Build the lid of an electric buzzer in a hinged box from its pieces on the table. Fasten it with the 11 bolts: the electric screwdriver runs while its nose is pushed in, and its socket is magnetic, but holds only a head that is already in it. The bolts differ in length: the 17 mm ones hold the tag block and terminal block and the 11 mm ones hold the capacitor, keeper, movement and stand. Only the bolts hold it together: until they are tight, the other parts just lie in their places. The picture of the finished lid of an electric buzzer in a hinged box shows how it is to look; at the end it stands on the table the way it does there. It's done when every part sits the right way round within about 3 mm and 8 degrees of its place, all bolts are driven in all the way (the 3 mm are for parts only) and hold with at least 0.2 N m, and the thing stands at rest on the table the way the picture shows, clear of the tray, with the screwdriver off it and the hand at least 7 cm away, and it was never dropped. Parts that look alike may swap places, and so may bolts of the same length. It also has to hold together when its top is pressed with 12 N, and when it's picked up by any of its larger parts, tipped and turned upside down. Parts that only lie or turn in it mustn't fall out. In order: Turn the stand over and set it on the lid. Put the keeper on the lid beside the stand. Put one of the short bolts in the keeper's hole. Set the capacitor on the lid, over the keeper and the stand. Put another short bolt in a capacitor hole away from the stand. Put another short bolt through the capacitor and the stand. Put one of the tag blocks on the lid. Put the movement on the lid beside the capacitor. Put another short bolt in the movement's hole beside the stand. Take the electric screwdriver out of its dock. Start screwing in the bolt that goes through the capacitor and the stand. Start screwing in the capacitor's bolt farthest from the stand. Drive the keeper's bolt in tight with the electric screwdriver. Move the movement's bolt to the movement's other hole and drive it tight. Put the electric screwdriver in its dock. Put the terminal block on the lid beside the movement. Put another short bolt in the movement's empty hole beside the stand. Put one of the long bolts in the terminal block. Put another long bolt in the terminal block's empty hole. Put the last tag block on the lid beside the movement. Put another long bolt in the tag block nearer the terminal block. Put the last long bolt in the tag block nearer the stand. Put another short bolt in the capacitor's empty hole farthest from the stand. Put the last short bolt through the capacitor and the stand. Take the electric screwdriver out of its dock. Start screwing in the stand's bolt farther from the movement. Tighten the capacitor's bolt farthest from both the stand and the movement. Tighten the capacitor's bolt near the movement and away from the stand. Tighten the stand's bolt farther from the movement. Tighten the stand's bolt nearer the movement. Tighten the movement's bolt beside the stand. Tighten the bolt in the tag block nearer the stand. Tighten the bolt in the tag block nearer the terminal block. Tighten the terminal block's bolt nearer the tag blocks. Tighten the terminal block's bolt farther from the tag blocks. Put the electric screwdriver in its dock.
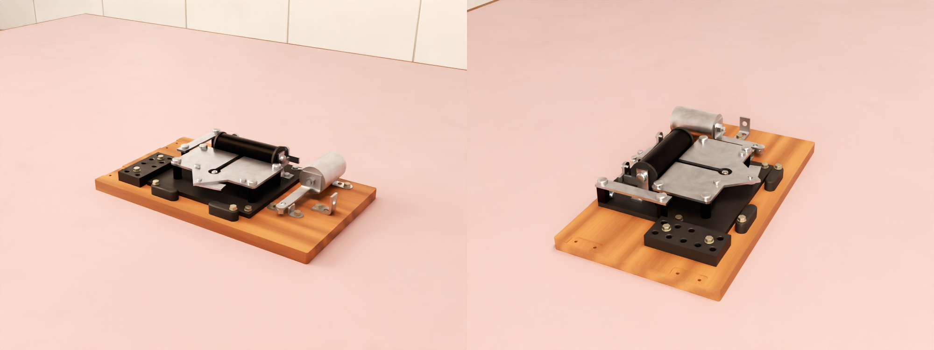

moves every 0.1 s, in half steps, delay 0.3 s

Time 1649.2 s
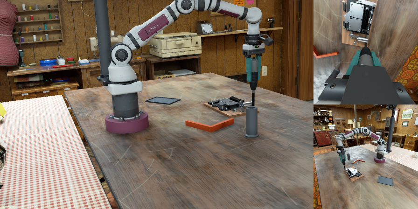C515 R594580627500600503591499542032

hold
hold
hold
hold
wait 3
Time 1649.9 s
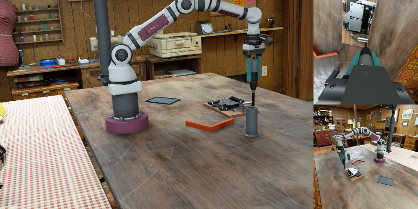C515 R594580627500600503591499542032

hold
hold
hold
hold
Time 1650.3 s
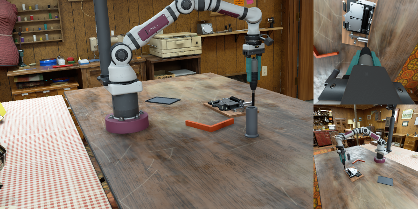C515 R594580627500600503591499542032

hold
hold
hold
hold
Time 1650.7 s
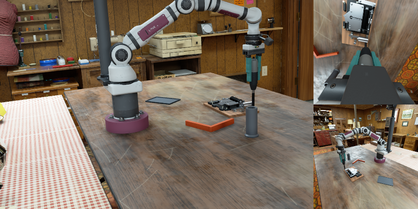C515 R594580627500600503591499542032

hold
hold
hold
hold
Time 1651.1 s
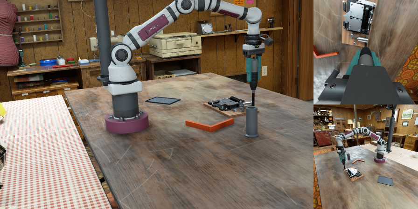C515 R594580627500600503591499542032

hold
hold
hold
hold
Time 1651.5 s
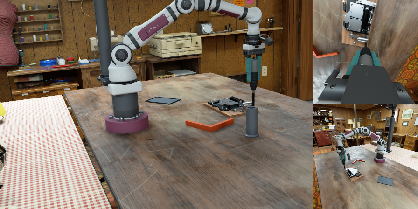C515 R594580627500600503591499542032

hold
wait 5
R498500501500498500500
R500498500500494500500
R500498500501494502500
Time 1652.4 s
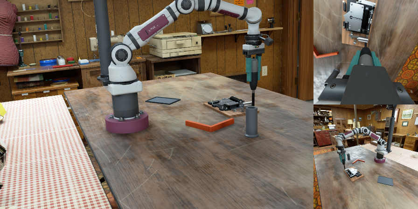C515 R594580627500600503591499542032

R502496499
R500494500
R500492500
R500484500
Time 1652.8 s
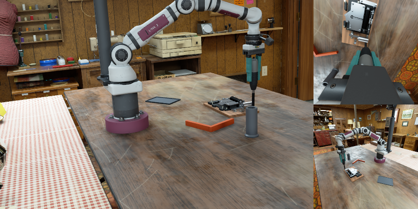C515 R594580627500600503590499544032

R500478500
R500464503
R499444506499500498500
R496434518497500500500
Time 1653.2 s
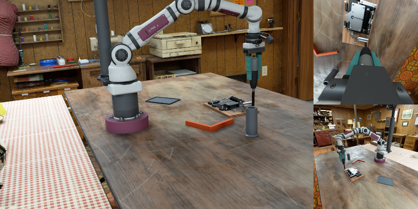C515 R594578627500600503590499544032

R490444534493502498500
R486472545493504498500
R483516545493504498500
R485548533493504498500
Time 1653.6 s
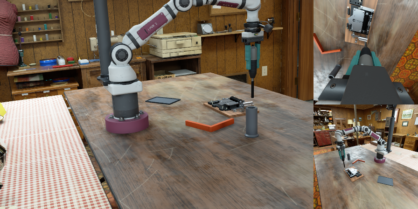C515 R594567630501600501590499544032

R492556516
R496546505
R496528501
R499514498
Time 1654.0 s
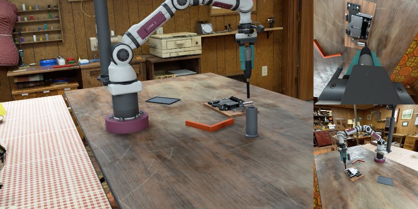C515 R591571638503600495591499542032

R500506500
R500502500
R500502500
R500504500
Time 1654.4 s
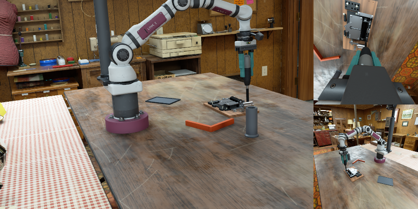C515 R590578638503600496591499542032

R502504499
R502504499
R500506500
R500506500
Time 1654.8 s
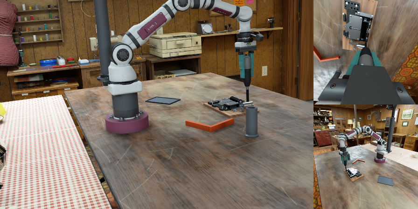C515 R590579638503600496591499542032

R500506500
R500508500
R500506500
hold
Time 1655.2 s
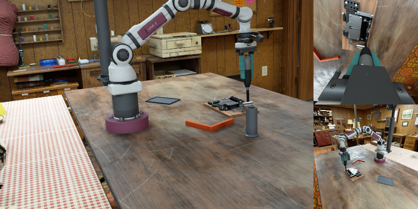C515 R590579638503600496591499541032

hold
hold
hold
hold
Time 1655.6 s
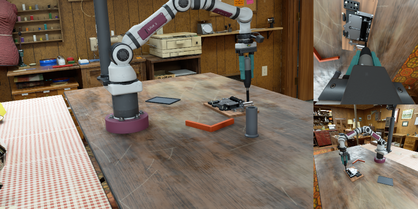C515 R590580638503600496591499541032

hold
hold
R500506500
R500508500
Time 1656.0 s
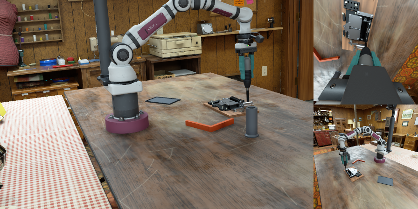C515 R590580638503600496591499541032

hold
hold
R500508500
hold
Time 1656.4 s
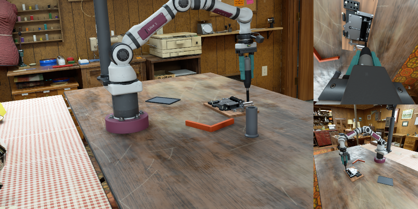C515 R590580638503600496591499541032

R500508500
R500508500
R500508500
hold
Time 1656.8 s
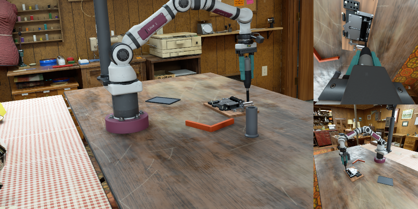C515 R590580638503600496591499541032

hold
R500508500
hold
R499508498
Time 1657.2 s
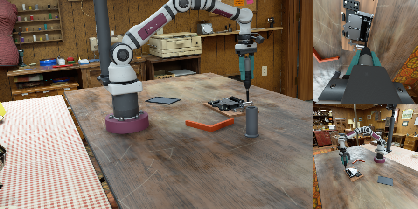C515 R590581638503600496591499541032

hold
hold
hold
hold
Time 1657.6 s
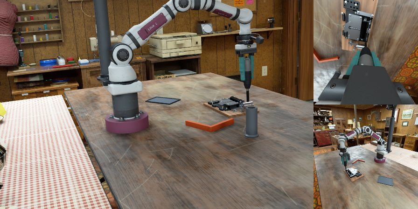C515 R590581638503600496591499541032

hold
hold
hold
hold
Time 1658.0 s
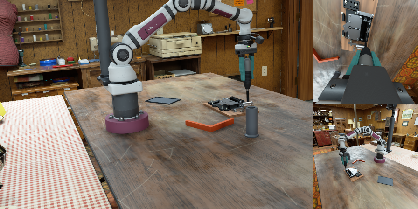C515 R590581638503600496591499542032

hold
hold
hold
hold
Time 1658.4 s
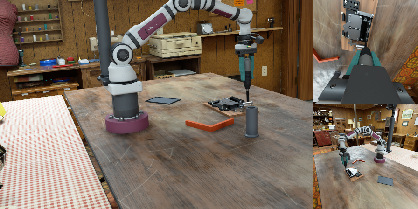C515 R590581638503600496591499542032

hold
hold
hold
hold
